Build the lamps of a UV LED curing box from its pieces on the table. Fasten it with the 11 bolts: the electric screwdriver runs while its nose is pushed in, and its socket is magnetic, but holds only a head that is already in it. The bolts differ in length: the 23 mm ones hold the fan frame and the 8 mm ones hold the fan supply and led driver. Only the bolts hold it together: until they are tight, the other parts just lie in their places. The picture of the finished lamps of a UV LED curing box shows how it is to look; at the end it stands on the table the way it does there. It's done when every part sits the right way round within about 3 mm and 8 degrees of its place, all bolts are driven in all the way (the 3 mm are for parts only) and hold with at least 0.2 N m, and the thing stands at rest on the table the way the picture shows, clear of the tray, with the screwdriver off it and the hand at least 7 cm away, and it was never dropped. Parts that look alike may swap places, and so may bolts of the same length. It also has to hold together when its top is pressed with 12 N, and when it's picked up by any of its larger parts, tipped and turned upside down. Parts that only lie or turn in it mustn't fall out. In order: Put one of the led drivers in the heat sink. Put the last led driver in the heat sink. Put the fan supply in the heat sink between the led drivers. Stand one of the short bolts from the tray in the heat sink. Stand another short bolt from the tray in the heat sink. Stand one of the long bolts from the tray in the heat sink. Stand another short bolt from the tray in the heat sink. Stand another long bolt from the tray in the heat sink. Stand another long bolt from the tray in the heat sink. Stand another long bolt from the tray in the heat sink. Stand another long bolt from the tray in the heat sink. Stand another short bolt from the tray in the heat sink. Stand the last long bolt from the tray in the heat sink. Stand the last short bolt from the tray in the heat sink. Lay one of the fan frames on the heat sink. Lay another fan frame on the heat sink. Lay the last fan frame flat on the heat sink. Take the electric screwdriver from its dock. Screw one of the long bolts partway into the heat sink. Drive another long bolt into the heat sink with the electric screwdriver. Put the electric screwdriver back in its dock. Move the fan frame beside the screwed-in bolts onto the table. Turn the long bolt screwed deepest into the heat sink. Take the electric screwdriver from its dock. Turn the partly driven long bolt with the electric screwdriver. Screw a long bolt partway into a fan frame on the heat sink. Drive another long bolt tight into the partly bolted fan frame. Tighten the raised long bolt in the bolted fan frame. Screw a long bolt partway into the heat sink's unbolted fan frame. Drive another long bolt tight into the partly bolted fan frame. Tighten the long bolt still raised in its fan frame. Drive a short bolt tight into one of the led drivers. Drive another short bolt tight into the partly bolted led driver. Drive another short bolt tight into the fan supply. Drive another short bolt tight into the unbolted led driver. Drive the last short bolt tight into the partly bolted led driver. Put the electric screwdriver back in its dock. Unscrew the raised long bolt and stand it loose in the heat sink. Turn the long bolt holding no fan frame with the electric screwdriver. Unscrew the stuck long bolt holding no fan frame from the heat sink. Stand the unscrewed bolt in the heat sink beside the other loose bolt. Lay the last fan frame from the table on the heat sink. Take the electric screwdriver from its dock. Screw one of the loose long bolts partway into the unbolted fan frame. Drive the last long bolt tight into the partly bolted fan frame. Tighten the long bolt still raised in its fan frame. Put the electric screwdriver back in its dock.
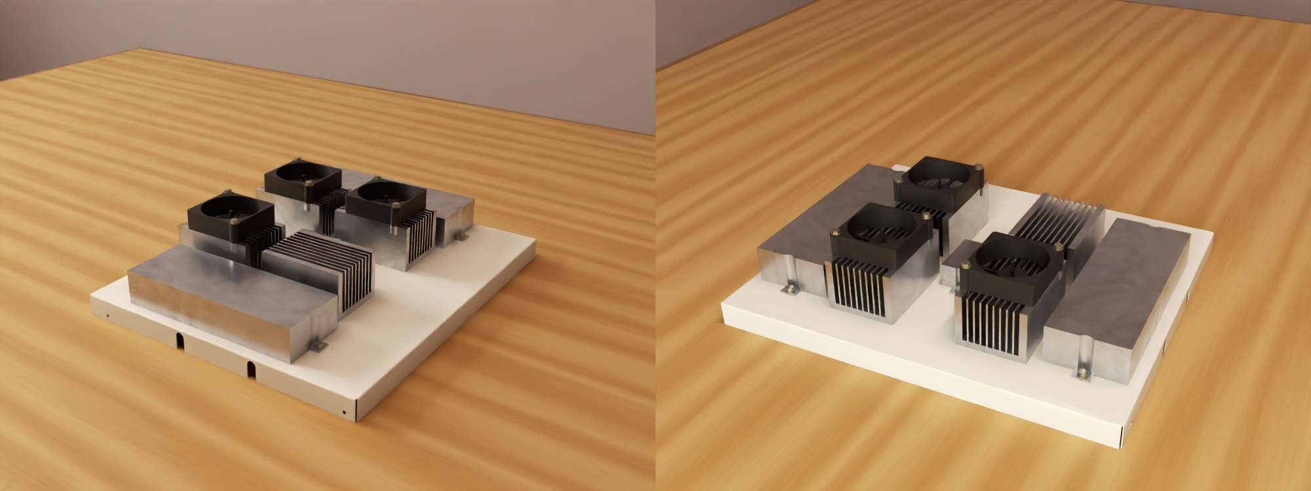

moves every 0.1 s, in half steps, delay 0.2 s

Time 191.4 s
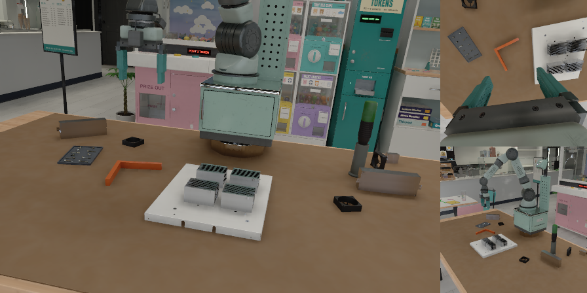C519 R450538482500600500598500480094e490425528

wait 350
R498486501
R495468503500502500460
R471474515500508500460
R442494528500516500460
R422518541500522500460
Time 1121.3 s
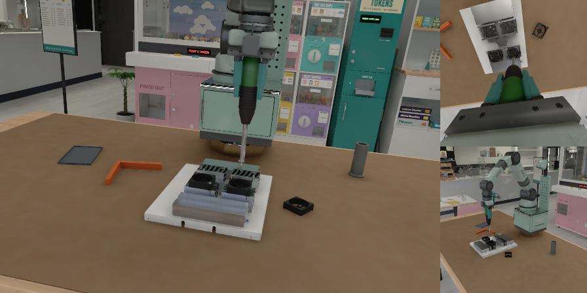C519 R519536433500600500598500479037e514435502

R503510498
R500504500
R499504503
R498504501
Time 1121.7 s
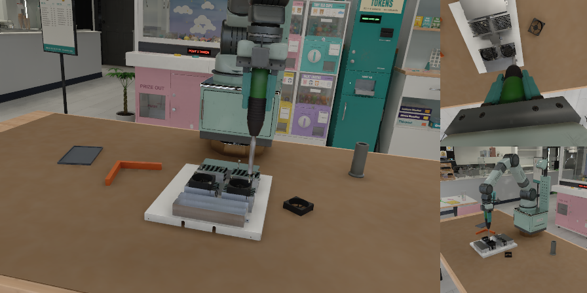C519 R521540431500600500598500479037e515437499

R500502500
R500500500
hold
hold
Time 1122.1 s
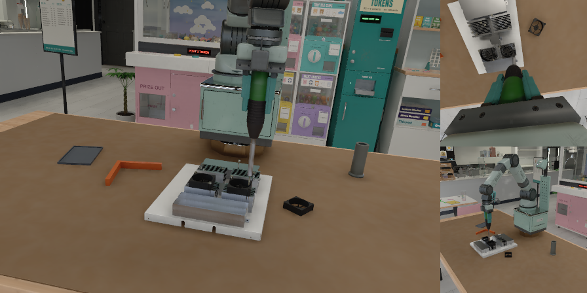C519 R521541431500600500598500479037e515437499

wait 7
R500498500
hold
hold
hold
hold
hold
R500498500
R501500502
R501504502
R501506502
R500508500
R500508500
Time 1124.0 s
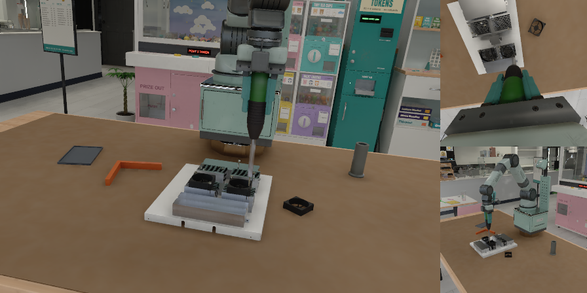C519 R521542431500600500598500479037e515437499

R500508500
R500508500
R500498500
hold
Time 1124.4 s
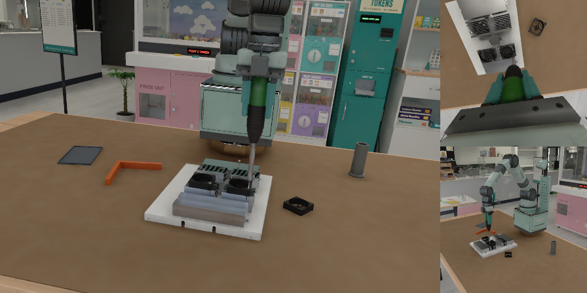C519 R521544431500600500598500479037e515438498

hold
hold
hold
hold
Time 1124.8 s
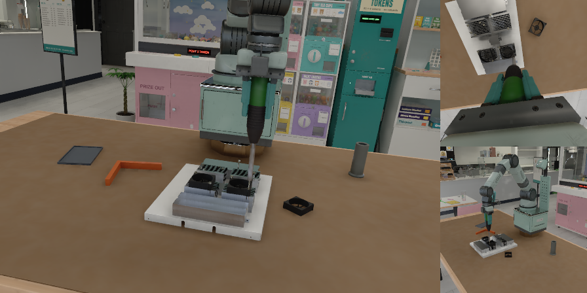C519 R521543431500600500598500479037e515438498

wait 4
R500500500
R501500502
hold
R502500503
hold
hold
